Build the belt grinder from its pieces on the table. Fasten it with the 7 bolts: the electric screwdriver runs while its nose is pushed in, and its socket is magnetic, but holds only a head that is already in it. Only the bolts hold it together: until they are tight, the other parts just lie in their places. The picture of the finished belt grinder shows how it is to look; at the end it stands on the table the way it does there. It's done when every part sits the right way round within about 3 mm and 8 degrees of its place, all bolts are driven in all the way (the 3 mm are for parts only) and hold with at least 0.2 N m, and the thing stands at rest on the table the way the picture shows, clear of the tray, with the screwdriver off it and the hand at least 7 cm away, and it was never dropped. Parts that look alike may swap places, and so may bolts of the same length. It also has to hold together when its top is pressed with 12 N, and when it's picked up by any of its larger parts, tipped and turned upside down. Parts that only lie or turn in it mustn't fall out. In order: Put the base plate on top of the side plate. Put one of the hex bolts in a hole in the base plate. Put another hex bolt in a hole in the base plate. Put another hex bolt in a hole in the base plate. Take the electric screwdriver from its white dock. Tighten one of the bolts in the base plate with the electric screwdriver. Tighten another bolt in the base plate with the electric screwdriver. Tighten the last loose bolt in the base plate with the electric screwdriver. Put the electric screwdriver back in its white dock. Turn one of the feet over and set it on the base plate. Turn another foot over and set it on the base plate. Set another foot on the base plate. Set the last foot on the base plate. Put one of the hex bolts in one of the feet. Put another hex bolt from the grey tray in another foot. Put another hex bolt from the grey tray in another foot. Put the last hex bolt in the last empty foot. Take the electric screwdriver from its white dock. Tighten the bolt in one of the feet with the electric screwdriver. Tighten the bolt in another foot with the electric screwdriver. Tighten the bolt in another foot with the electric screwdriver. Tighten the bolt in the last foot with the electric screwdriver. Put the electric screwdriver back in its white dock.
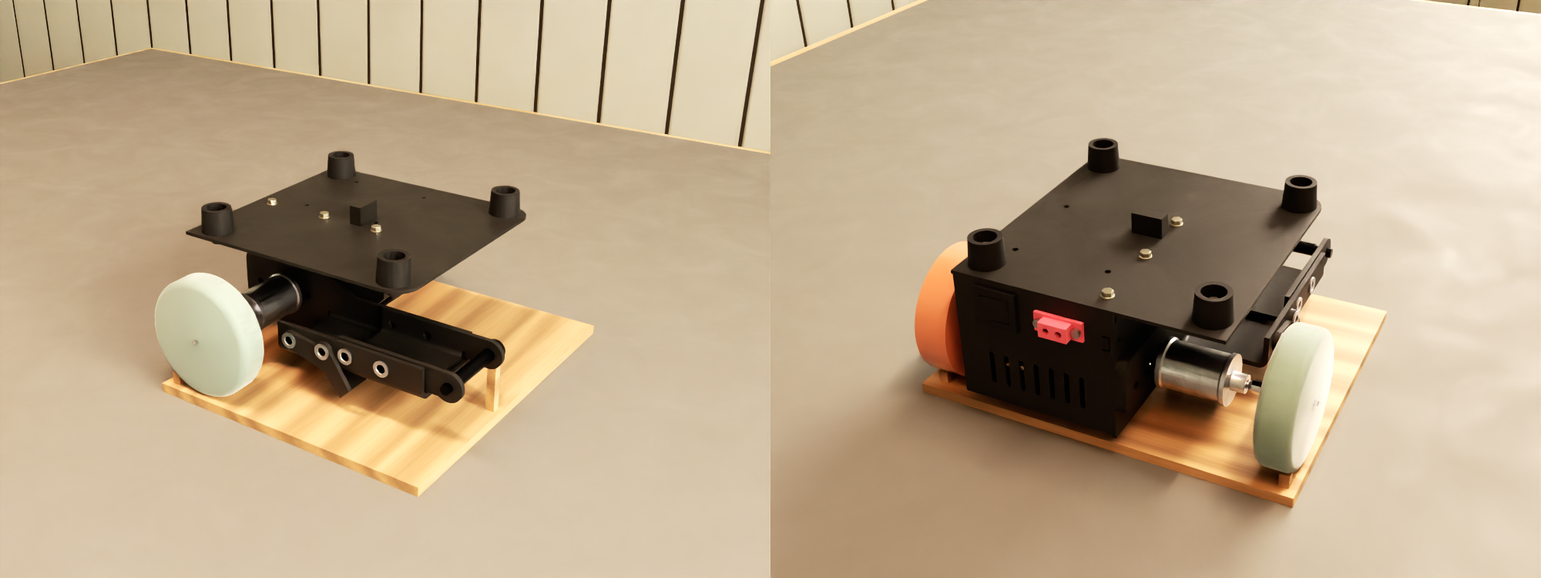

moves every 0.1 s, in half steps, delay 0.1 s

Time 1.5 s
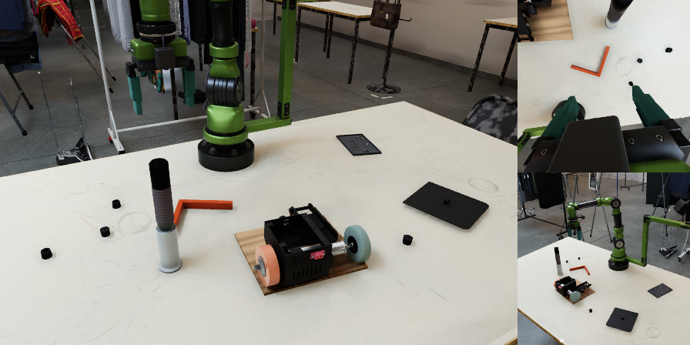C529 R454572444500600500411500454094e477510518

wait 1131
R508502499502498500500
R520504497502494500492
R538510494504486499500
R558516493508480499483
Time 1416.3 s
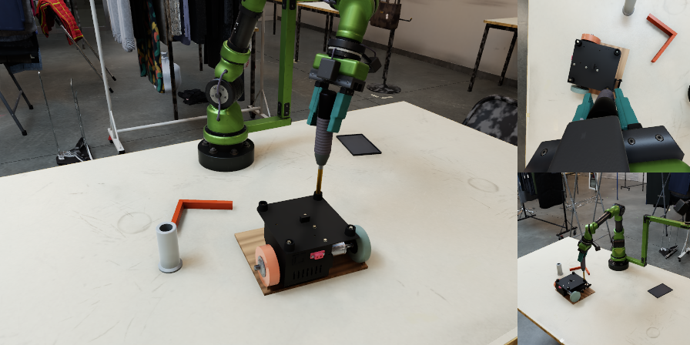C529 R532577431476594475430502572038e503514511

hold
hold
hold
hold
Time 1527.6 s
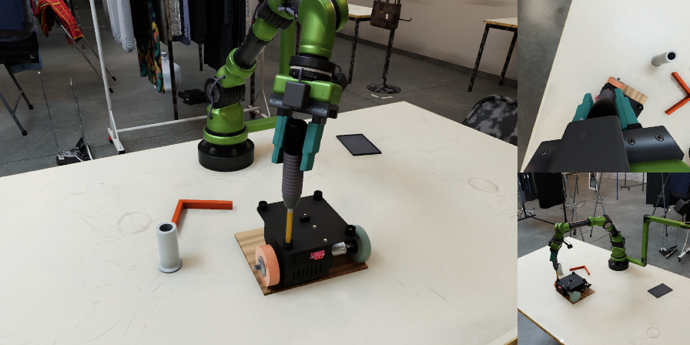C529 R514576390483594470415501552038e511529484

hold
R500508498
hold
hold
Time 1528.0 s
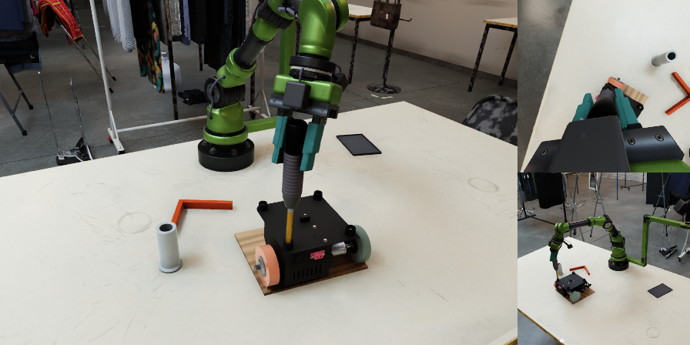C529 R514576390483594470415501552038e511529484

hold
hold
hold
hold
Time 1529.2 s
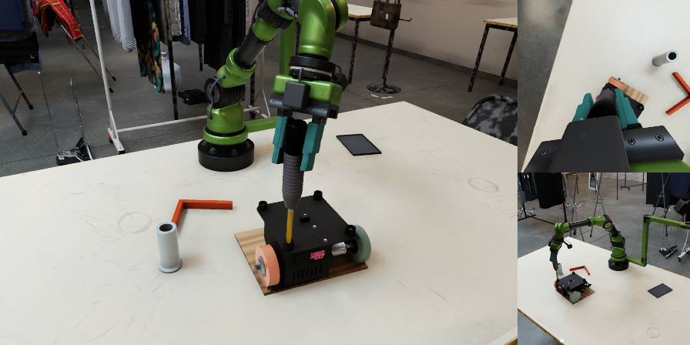C529 R514576390483594470415502552038e511529484

hold
hold
hold
hold
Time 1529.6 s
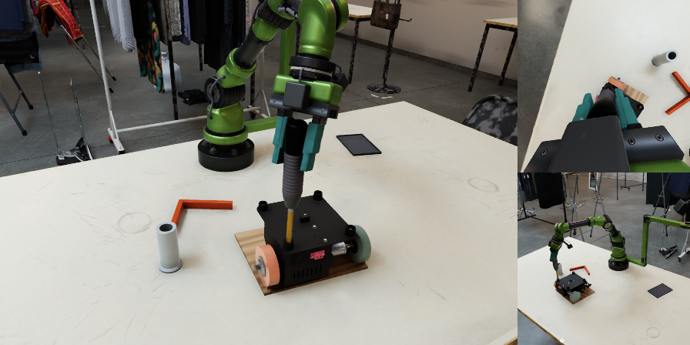C529 R514576390483594470415502552038e511529484

R502510500
hold
R500510500
hold
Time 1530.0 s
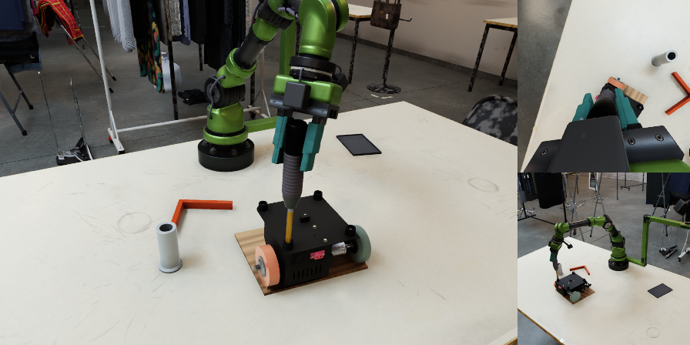C529 R514576390483594470415501552038e512529484

hold
hold
hold
hold
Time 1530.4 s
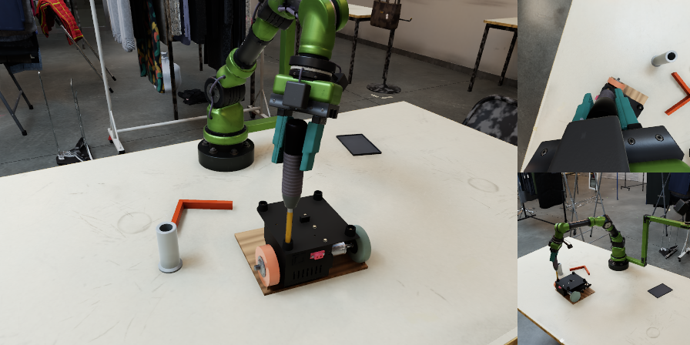C529 R514576390483594470415501552038e511529484

R502510500
hold
hold
hold
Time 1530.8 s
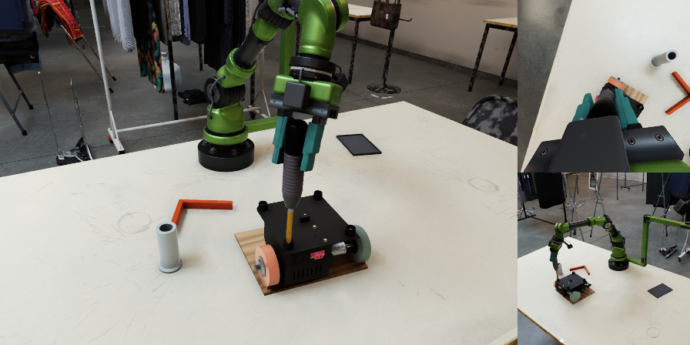C529 R514576390483594470415501552038e511529484

hold
hold
hold
hold
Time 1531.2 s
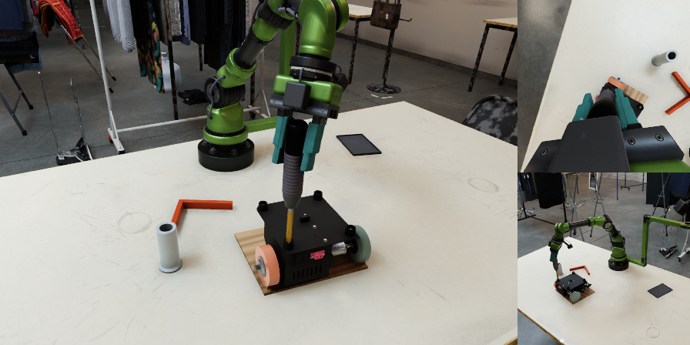C529 R514576390483594470415502552038e511529484

hold
hold
hold
hold
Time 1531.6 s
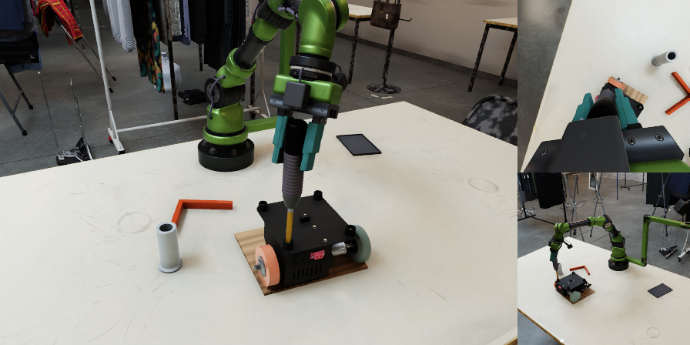C529 R514576390483594470415501552038e511529484

hold
R500508498
R498504500
R500502500
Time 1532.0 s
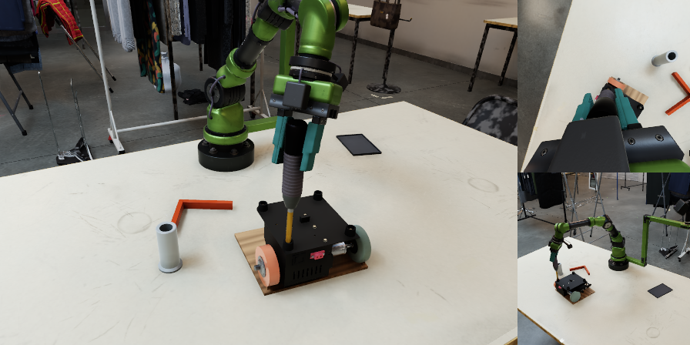C529 R514576390483594470415502552038e511529484

R500500500
R502498500
R502498500
hold
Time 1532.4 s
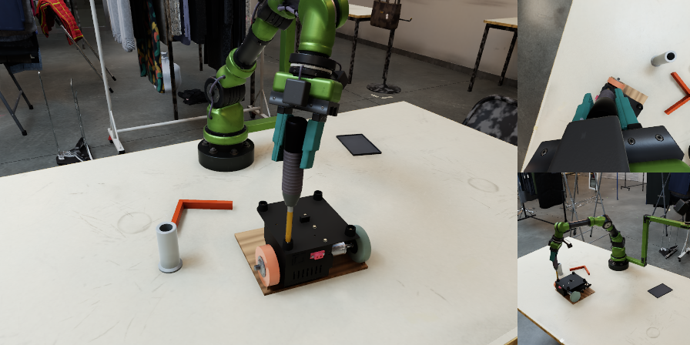C529 R514575390483594470415501552038e511529484

hold
hold
hold
hold
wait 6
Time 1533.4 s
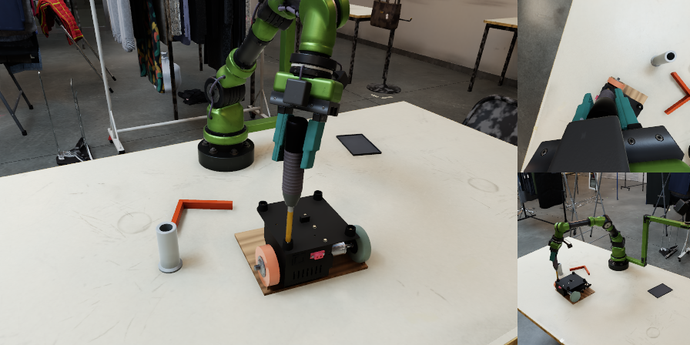C529 R514575390483594470415501552038e511529484

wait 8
R502500500
R504500497
hold
hold
R500500500
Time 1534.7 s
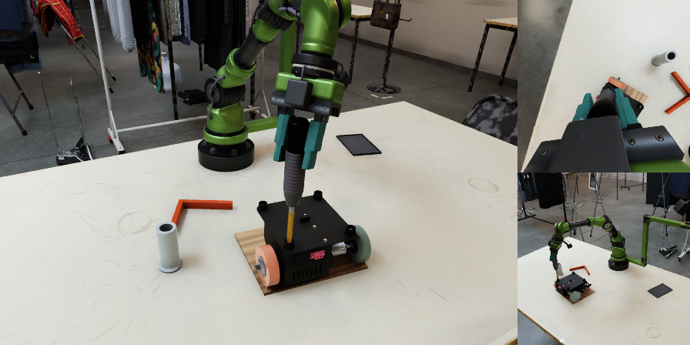C529 R514575390483594470415501552038e511529483

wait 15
R500502500
R500504500
R500506500
R500506500
R502506500
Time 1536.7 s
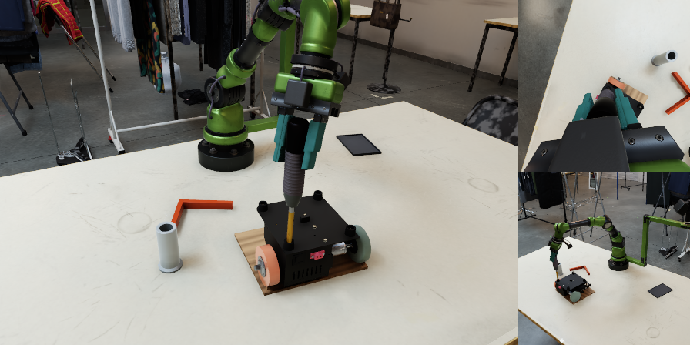C529 R514575390483594470415501552038e511529483

R502506500
R500508500
hold
R500506498
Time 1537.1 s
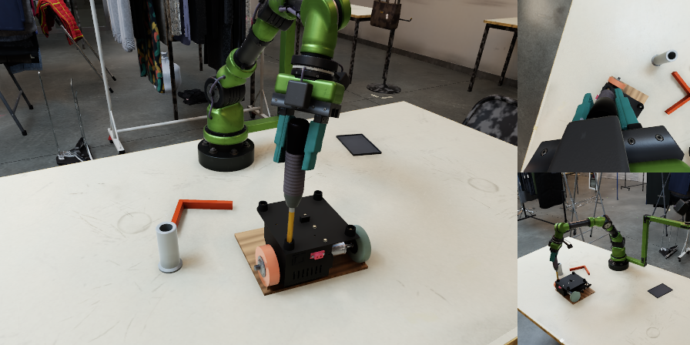C529 R514575390483594470415501552038e512529483

hold
hold
R500508502
hold
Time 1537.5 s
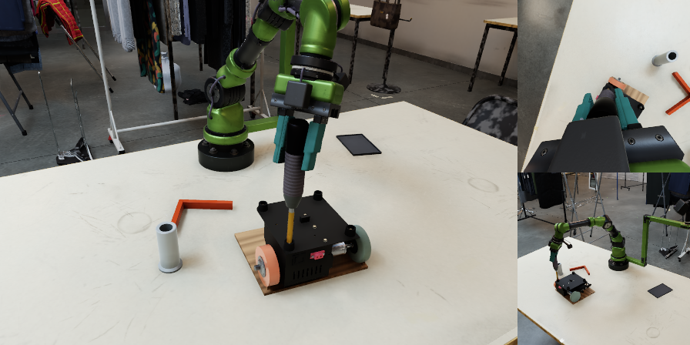C529 R514575390483594470415502552038e512529484

hold
hold
R500508500
hold
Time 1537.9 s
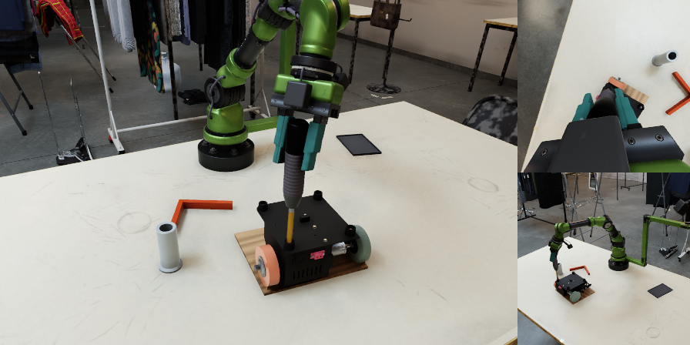C529 R514575390483594470415501552038e512529484

hold
hold
hold
hold
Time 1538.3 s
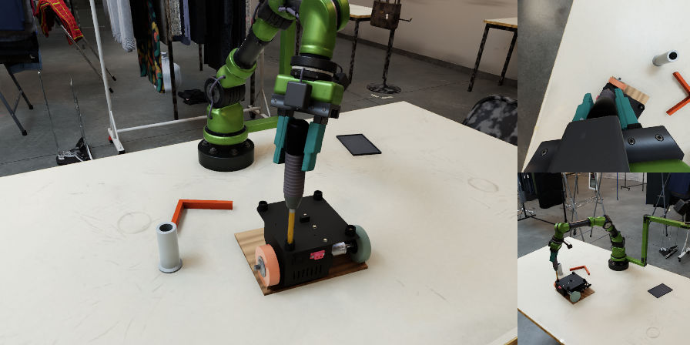C529 R514575390483594469415502552038e512529484

R502510500
R500508500
hold
hold
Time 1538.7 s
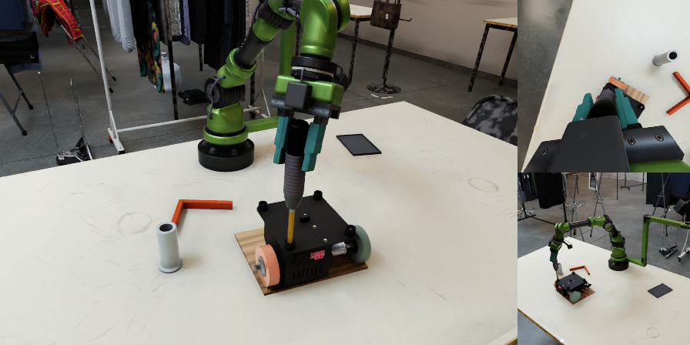C529 R514576390483594470415502552038e512529484

hold
hold
R500510498
hold
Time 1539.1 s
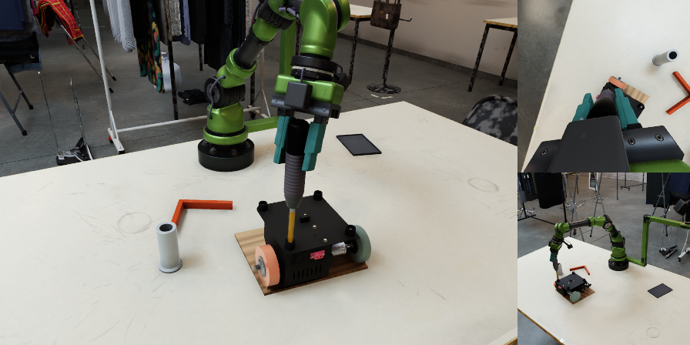C529 R514576390484594470415502552038e512529484

R500508500
hold
hold
hold
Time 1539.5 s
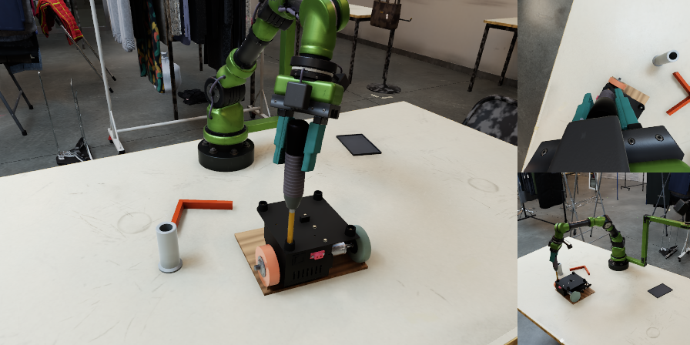C529 R514576389483594469415502552038e512529484

hold
R500508500
hold
hold
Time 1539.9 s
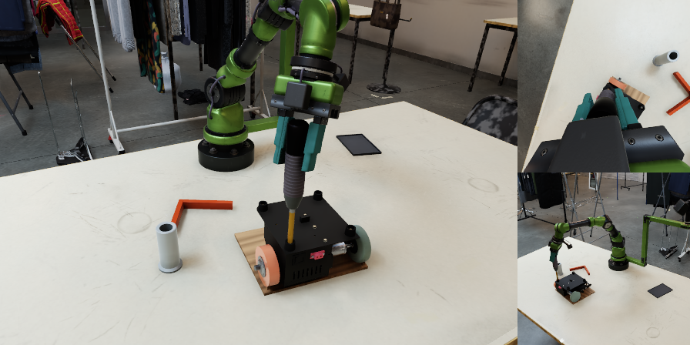C529 R514576390483594469415502552038e512529484

hold
hold
hold
hold
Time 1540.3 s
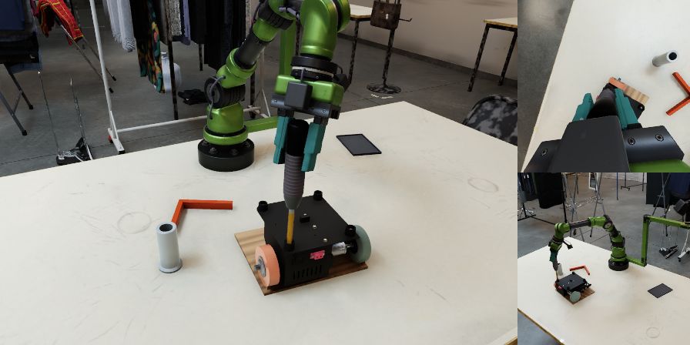C529 R514576389483594469415502552038e512529484

R500508502
hold
R500508500
hold
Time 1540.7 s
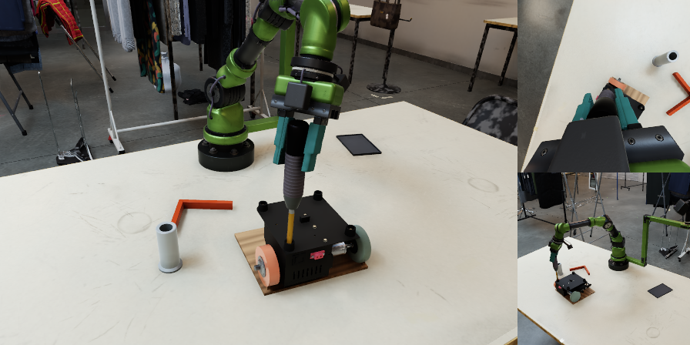C529 R514576390483594469415502552038e512529484

R500510502
hold
hold
hold
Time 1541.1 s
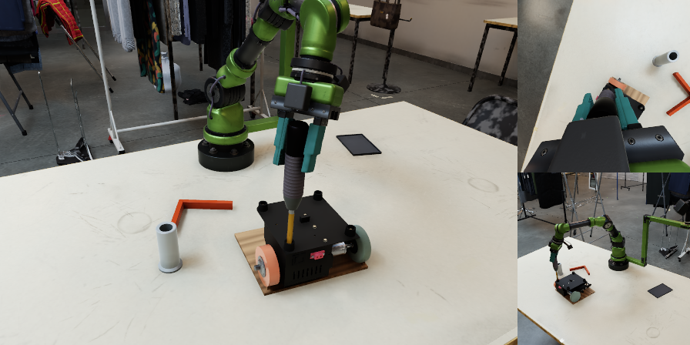C529 R514576389483594469415502552038e512529484

hold
hold
hold
hold
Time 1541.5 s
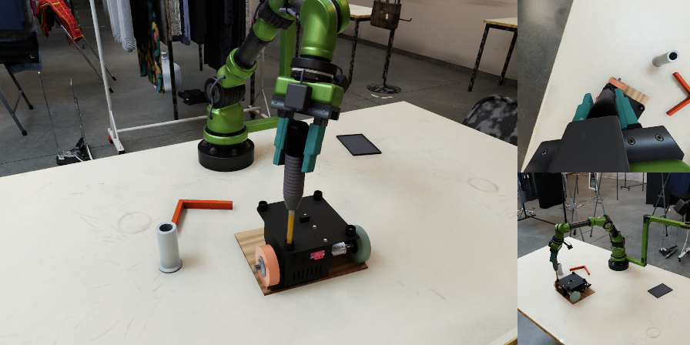C529 R514576390483594469415502552038e512529484

hold
hold
hold
hold
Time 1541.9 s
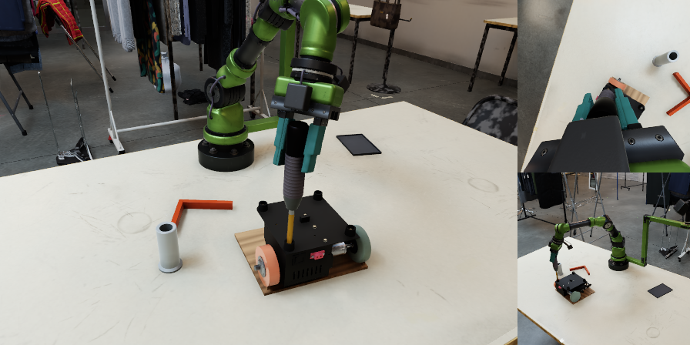C529 R514576389483594469415502552038e512529484

hold
hold
hold
hold
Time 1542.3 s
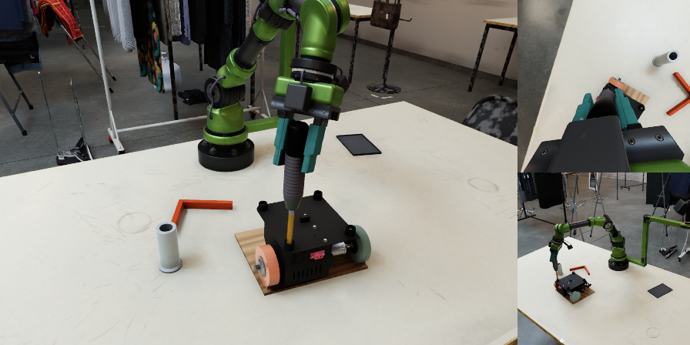C529 R514576389483594469415502552038e512529484

hold
hold
hold
hold
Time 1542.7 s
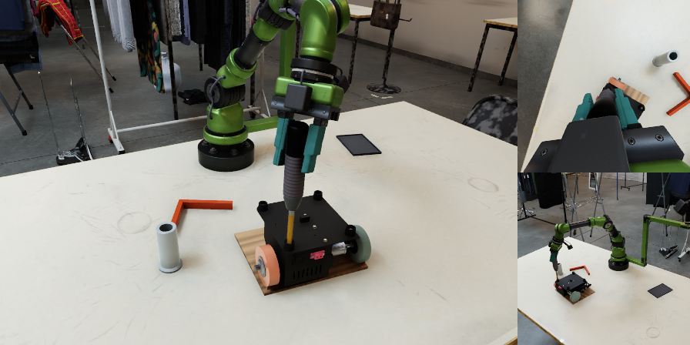C529 R514576389483594469415502552038e512529484

R500508502
hold
hold
hold
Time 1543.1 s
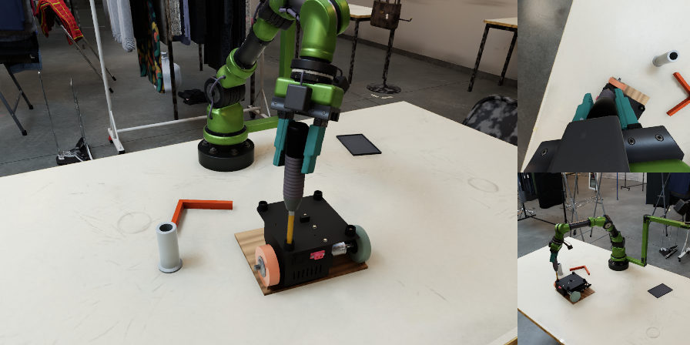C529 R514577390483594469415502552038e512529484

R500508500
hold
hold
hold
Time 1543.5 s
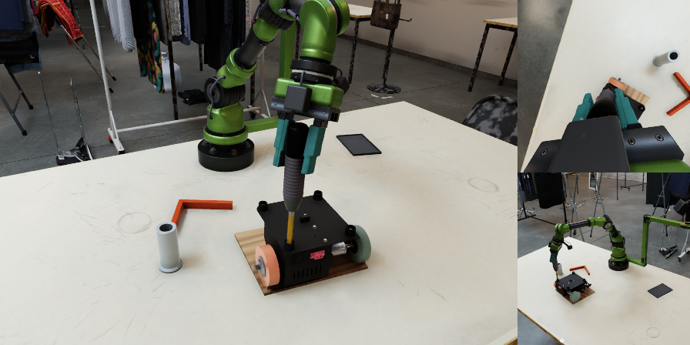C529 R514577389483594469415502552038e512529484

R500508502
hold
hold
hold
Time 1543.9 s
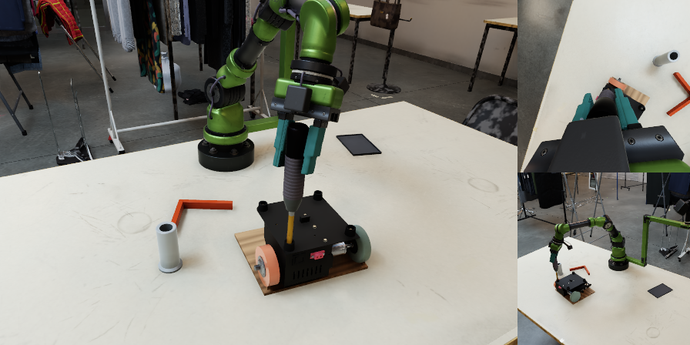C529 R514577389483594469415502552038e512529484

hold
R500508502
hold
hold
hold
R500510502
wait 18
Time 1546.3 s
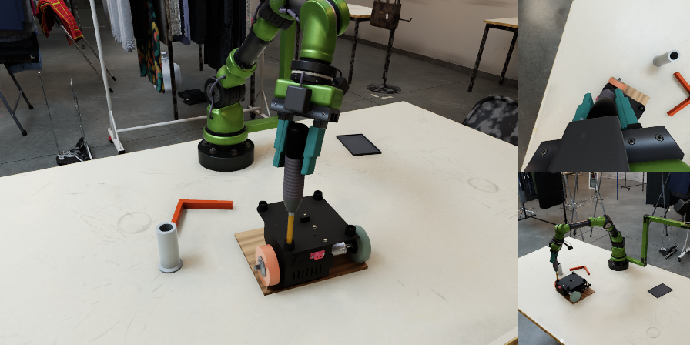C529 R514577390483594469415502552038e512529484

hold
hold
hold
hold
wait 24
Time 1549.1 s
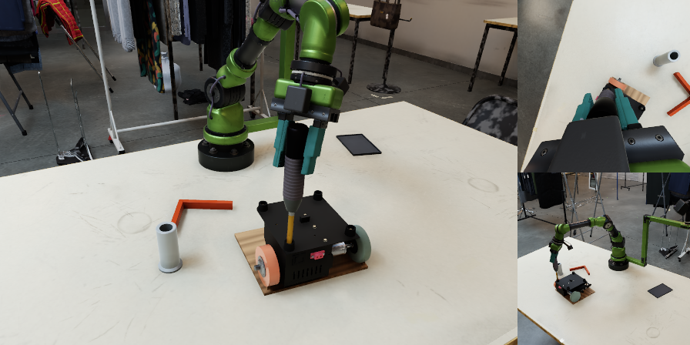C529 R514577390483594469415502552038e512529484

hold
hold
hold
hold
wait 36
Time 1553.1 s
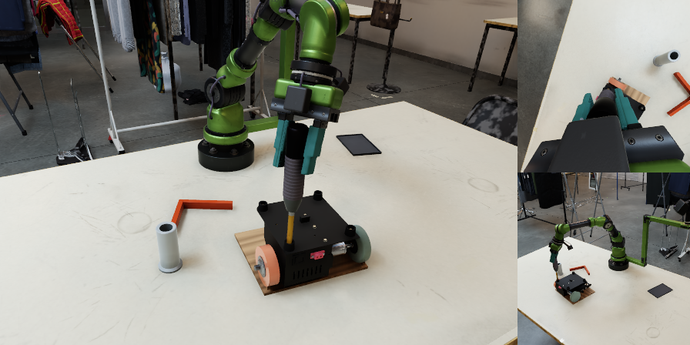C529 R514577390483594469415502552038e512529484

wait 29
R502506500
R502502500
R500496500
R498486502
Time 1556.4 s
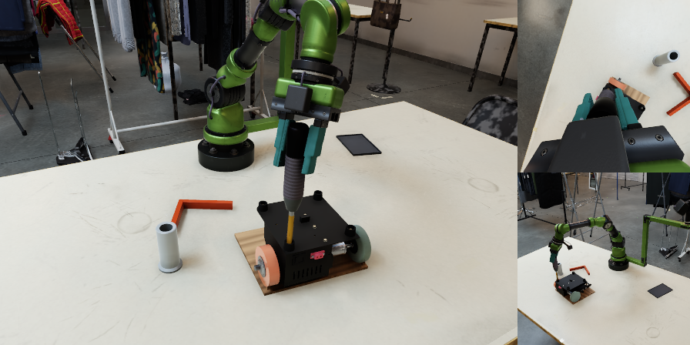C529 R514577389483594469415501552038e512529484

R490472503
R479456505
R461456508
R443462510
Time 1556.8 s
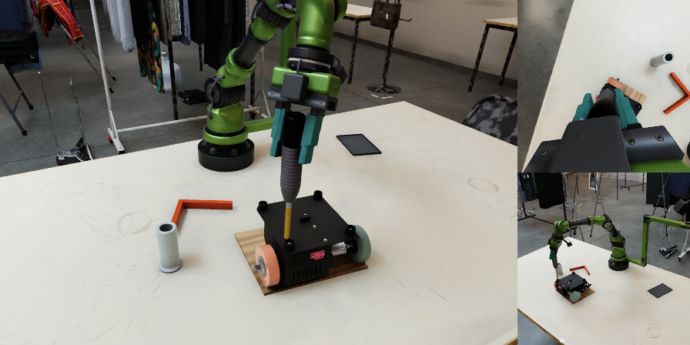C529 R512571390483594470415502552038e510528484

R426474517500502500500
R414486519502504502500
R408498520502504502500
R406506520502504502500
